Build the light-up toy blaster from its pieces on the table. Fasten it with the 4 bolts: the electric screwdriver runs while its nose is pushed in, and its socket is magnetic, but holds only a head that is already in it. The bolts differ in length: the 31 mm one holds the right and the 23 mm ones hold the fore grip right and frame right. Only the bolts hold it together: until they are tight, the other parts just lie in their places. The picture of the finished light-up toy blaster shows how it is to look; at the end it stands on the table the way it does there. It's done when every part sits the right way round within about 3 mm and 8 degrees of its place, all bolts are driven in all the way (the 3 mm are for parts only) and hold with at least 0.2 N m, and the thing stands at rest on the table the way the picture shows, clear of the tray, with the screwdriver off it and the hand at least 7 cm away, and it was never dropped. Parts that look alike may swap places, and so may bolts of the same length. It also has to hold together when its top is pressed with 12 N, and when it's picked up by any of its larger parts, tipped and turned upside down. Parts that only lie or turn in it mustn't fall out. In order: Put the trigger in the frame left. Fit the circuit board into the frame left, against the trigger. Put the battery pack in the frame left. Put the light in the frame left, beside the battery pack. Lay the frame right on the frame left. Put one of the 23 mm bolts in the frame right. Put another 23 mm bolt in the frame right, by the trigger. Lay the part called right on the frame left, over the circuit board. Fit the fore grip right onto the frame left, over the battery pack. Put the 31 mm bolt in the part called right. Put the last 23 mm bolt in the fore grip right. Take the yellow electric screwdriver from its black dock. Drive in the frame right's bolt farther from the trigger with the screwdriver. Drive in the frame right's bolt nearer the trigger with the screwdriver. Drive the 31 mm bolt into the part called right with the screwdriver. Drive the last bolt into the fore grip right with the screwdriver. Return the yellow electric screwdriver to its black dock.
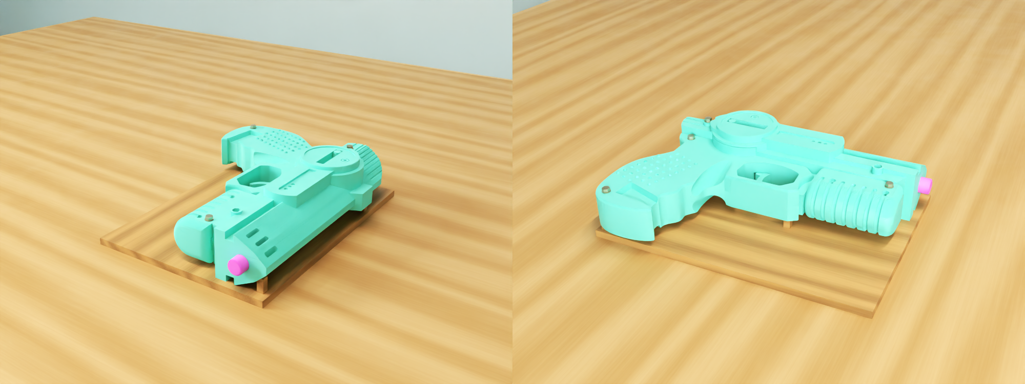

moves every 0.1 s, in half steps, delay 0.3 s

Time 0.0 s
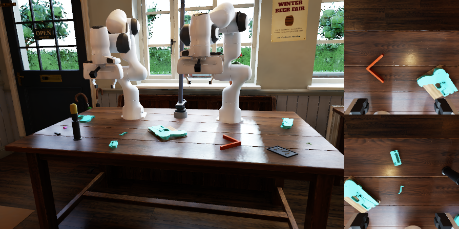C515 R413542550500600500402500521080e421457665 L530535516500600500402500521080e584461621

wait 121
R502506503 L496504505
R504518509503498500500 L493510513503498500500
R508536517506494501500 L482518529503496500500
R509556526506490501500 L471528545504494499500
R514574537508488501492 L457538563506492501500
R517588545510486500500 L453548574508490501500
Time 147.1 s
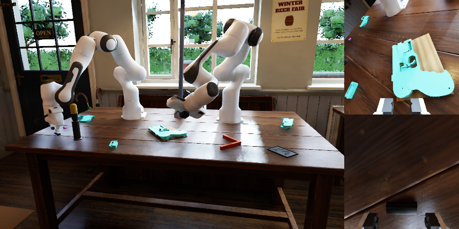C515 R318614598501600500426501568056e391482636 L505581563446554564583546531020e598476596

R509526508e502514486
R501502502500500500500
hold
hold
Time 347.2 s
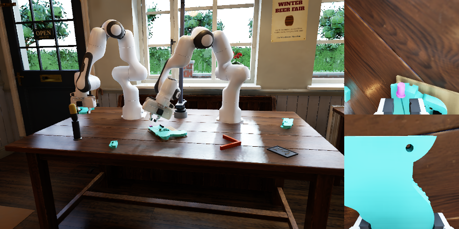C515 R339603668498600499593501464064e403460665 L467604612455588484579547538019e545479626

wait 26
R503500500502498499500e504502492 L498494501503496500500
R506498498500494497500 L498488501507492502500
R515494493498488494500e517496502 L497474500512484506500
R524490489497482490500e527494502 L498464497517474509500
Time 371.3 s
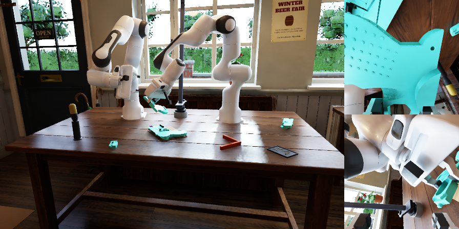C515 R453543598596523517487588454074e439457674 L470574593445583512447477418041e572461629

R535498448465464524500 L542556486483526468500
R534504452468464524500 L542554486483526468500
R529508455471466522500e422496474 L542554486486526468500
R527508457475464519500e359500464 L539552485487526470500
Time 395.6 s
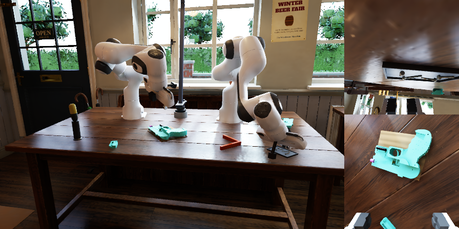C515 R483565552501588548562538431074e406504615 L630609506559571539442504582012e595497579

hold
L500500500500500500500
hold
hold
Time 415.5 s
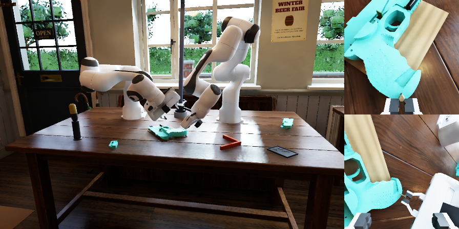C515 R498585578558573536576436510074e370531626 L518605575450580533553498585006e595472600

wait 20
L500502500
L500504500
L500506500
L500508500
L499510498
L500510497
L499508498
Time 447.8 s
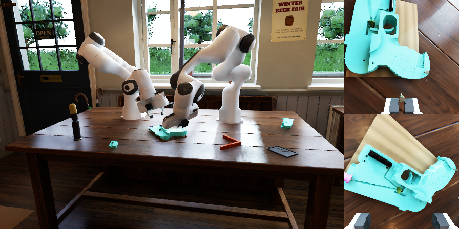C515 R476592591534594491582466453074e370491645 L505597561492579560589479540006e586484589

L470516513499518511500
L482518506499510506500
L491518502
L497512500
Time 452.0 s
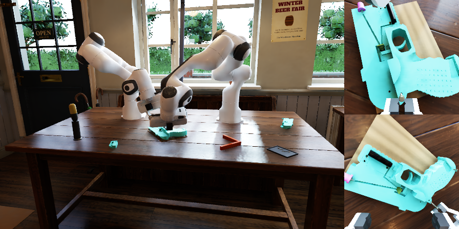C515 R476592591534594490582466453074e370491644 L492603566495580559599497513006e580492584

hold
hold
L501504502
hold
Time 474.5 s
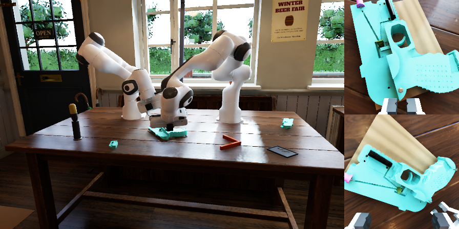C515 R476592591534594491582466453074e370492644 L493602563494581558599497514011e581492584

L578494448495476494500
L590500444495474494500
L594500445494472495500
L598500450494472495500
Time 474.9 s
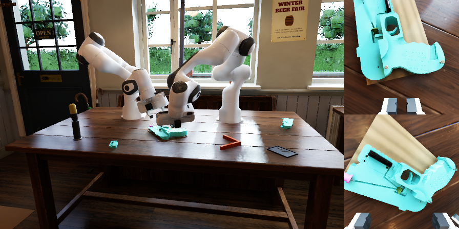C515 R476592591534594490582466453074e370492645 L503598556490583555597495525011e586487587

L602502455495472494500
L604502461494470492500
L606502464494470492500
L607502469494470492500
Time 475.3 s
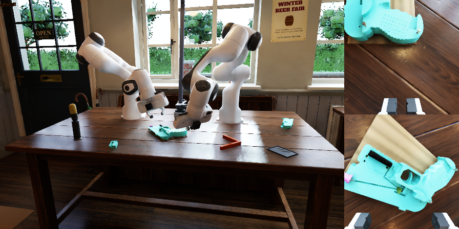C515 R476592591534594490582466453074e370492645 L523598545482585549589493544011e595482590

L609504472495470494500
L610502476494470492500
L611502483496470491500
L608500490496470491500
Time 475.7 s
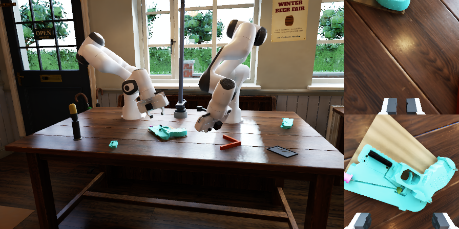C515 R476592591534594490582466453074e370492644 L546598538477588541577491564011e602476595

L609502495497468492500
L609502497497468492500
L611502503497468490509
L609502510497468490500
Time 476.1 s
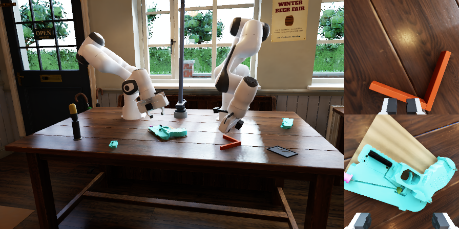C515 R476592591534594490582466453074e370492644 L569599534473591532560490580011e608472601

L608502516497468490530
L607502521497468490500
L606502527497468490528
L604502534498468491500
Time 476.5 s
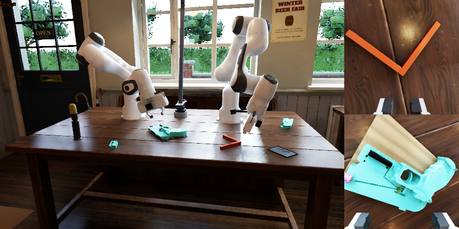C515 R476592591534594490582466453074e370492645 L592599536472593523538489592027e612468607

L602502541498466491517
L600500545497466490500
L598498546499466488500
L596498553500466490500
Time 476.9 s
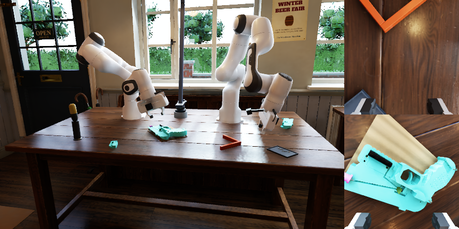C515 R476592591534594490582466453074e370492645 L617600543474596514511489599072e616465615

L592500561500464490500
L588502566500464490500
L585502568500464490500
L583502572501464489500
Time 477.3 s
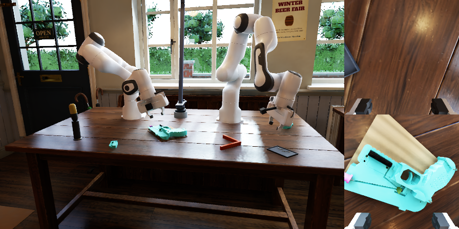C515 R476592591534594490582466453074e370492644 L635599552478597507488490599072e617463619

L580502578501464489500
L575502581501464489500
L570500585501462489500
L562498588503462490500
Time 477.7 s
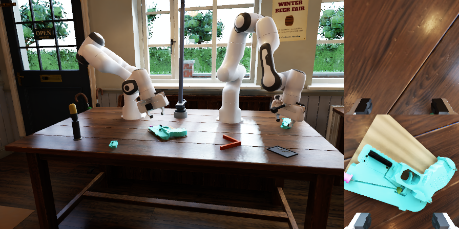C515 R476592591534594490582466453074e370492645 L653600567483599502461492592072e618461625

L556500593503462490500
L550504598504462489500
L541504600504462489500
L535504592503464490500
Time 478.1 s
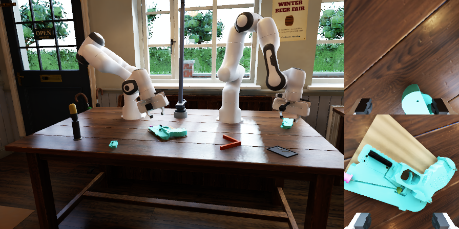C515 R476592591534594490582466453074e370492645 L668600586490600499437495577072e619459631

L528504579503470490500
L519502558502478493500
L514500537502486496500
L508500517
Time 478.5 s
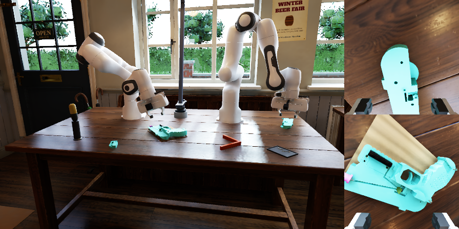C515 R476592591534594490582466453074e370492645 L676600605498600498418499557072e619458637

L502502506502498499500
hold
hold
hold
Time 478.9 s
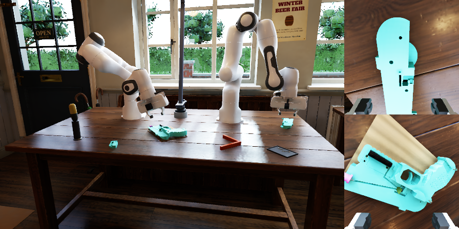C515 R476592591534594491582466453074e370492645 L679601612500600499413501550072e620457640

L500500500
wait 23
L500504500
L503510500
L506520501501500502500
L507530500
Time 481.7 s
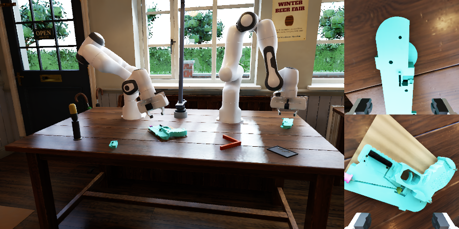C515 R476592591534594490582466453074e370491645 L679601612501600500413501549072e620458640

L506538498
L504540499500498500500
L504536502
L503530500
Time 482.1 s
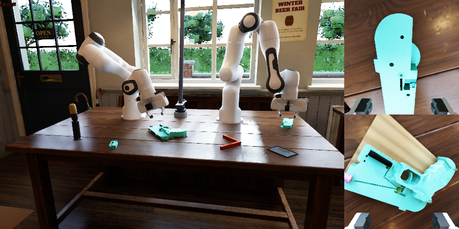C515 R476592591534594490582466453074e370491645 L680605612500600500413500549072e624459637

L500524500
L500516500
L501510502
L500506500
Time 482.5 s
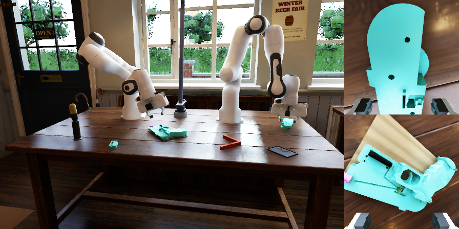C515 R476592591534594490582466453074e370491645 L680613612500600500413500549072e634465631

L500504500
hold
hold
L500500500500500500460
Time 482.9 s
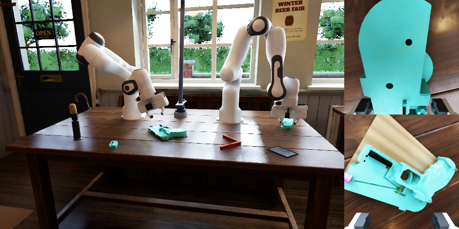C515 R476592591534594490582466453074e370491645 L680615613500600500413500549072e635466631

L500500500500500500460
L500500500500500500460
L500500500500500500460
L500500500500500500490
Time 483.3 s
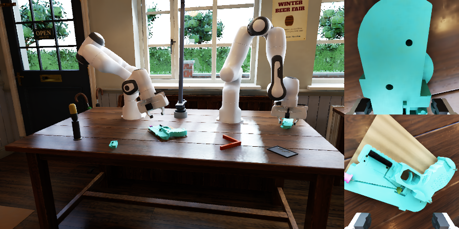C515 R476592591534594490582466453074e370492645 L680615613500600500413500549061e635466631

L500500500500500500490
L500500500500500500490
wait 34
R502498499499500498500 L500496500
R506494498498498497500 L499490498
R512488496497496492500 L499480498
R520480493493494485500 L496466498501500502500
R524472489490492480500 L486454495502500506500
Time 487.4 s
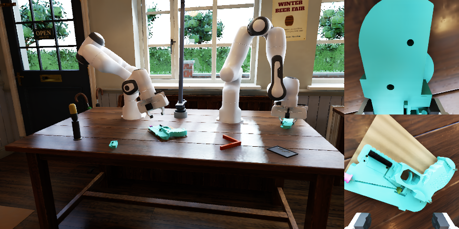C515 R477591591534593490581465453074e369492645 L680615613500600500413500549056e635465631

R531464488489490476500 L468448492503500510500
R535458486488488474496 L446450489503500518500
R536458485488488471500 L427458480507498525500
R539460485485488471486 L409466474509498531500
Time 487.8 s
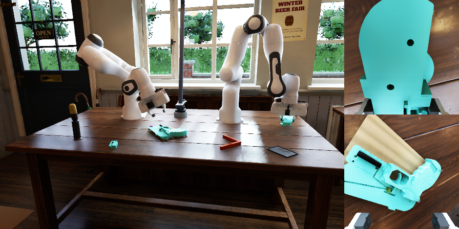C515 R481587589545588487579454460074e366496644 L678607612497600501413497549056e625460635

R541460484485490471500 L398470472510498536500
R539460485485490471489 L391470473509498538500
R537460486485490471500 L389470474509498538500
R537460486484492472494 L389468474509500538500
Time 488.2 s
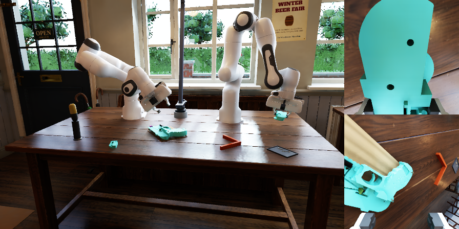C515 R489578586563576484571435472060e363504642 L662599607479598506414479547056e612456642

R536458485484492472500 L391468473509498538500
R537458486484492472500 L391468470509498538500
R536460485482494473500 L393468471509498538500
R539460488482494473500 L394468473510498540500
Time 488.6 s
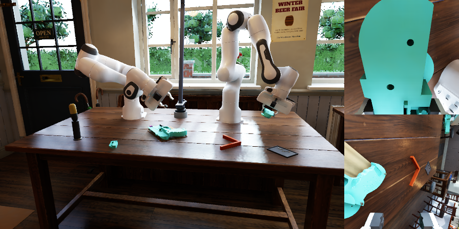C515 R496570583577562481559421483043e363511639 L642594603458590512421457544056e607455644

R536462488482494473500 L394466473510498540500
R537466486483494475503 L393466471509498538500
R540476487487496480500 L391464470511498537500
R543488487492496486500 L390466471511498537500
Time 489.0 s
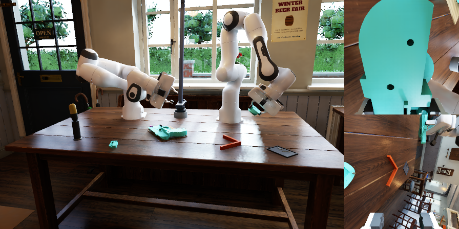C515 R504561580588543479543410497043e365519633 L619588597436575517435435539056e604454644

R540498490497498492495 L391468470511498537500
R534502492 L394470470510496540500
R522504493 L394470470510496540500
R515502496499500498505 L394470473511498537500
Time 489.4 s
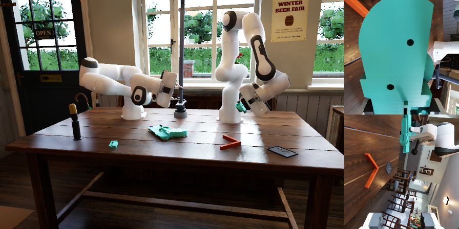C515 R514556577594527479529405508046e371534625 L593580591417551523456416531056e603455639

L394468473511498537500
L394470473512498539500
L395474472512498539500e510522437
L395474472511498537500
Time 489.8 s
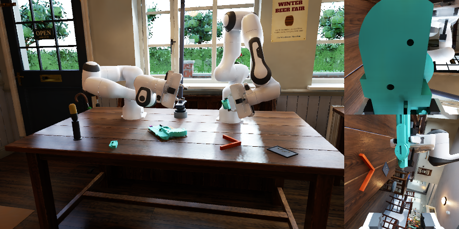C515 R518557576594526479528404508046e373538624 L574574585408529525477406525056e604456632

L394470470511496537500
L397470471511498534500
L409472474512498531500
L427476478509498526500
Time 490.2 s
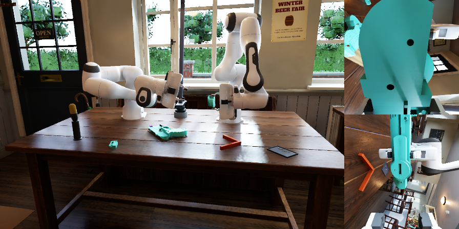C515 R518557576594526479528404508041e373539624 L552568580404502526503401517056e605460620

L448482485506498518500
L468490492504498512500
L486496495
hold
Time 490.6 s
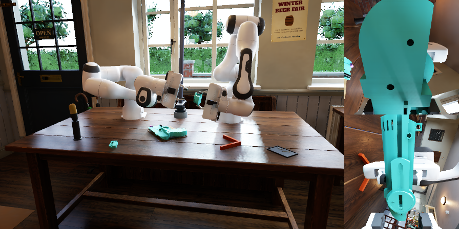C515 R518557576594526479528404508041e373539624 L533563575406479526524403509056e604466608

hold
hold
hold
hold
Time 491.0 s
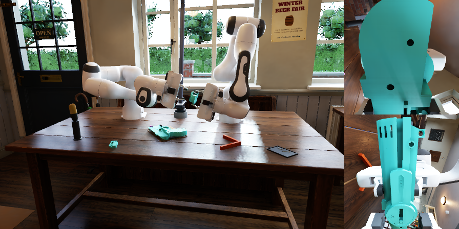C515 R518557576594526479528404508041e373539624 L528561573407474525529405508056e604468606

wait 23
R506500501
R512504499e508506494
R519506498e517502487
R528508497
R531508494e525512483
R529510495
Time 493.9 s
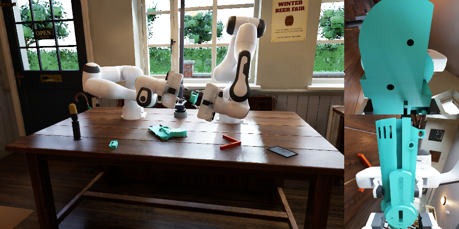C515 R519557576594526479528404509041e374540623 L528561573407474524529405508056e604468606

R524508495e522504486
R519508498
R512502499
R506502498
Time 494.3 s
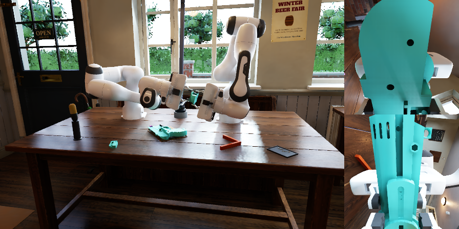C515 R526559575594526479528404508041e380542619 L528561573407474524529405508056e604468606

hold
hold
R500500500500500500460
hold
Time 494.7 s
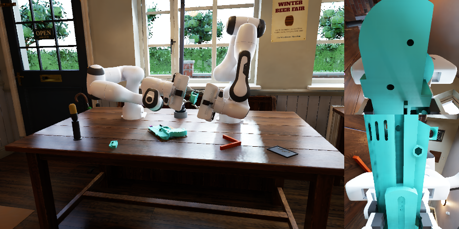C515 R528560575594526479528404509041e382543618 L529561573407474524529405508056e604468606

hold
hold
hold
hold
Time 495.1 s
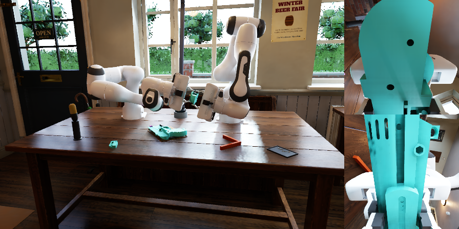C515 R528560574594526479528404508033e382543618 L529561573407474524529405508056e604468606

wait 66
L500500500500500500514
hold
L502500499500500500509
L508500497
L516504495
L526508495
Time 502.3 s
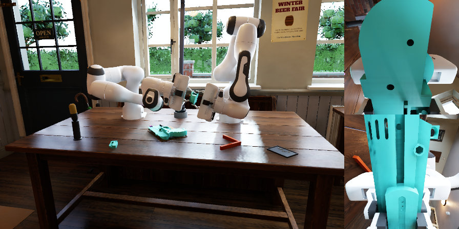C515 R528560574594526479528404508031e382543618 L528561573407474524529405508059e604468606

R498500501500500503500 L535512493
R492508503500498510500e500456497 L540512490
R486516505497496520500 L540514487498500497500
R479526506495494529500 L522520486494502492500
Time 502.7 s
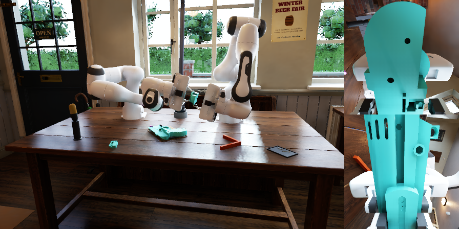C515 R528560574594526479528404508031e382543618 L532562573407474524529405508065e605468605

R472534506493494540500e511370511 L496526488488504484500
R461542505492492549500e500390523 L464534490479506476500
R452548509493490553500e483428531 L436538489474506469500
R443550511496488554500 L413542491469508463500
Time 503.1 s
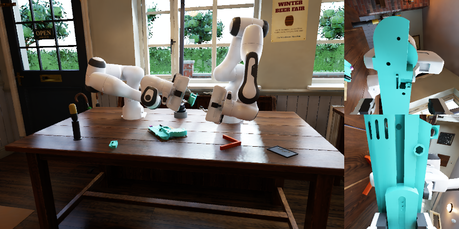C515 R525564576591538481540409511031e382528618 L539565570406477525526404510065e608470604

R436548511499486554500 L398544492467510460500
R428548515499484554500 L394544490466512458500
R422548517499484554500 L397542491468514459500
R419546516500482553500 L413538491470512465500
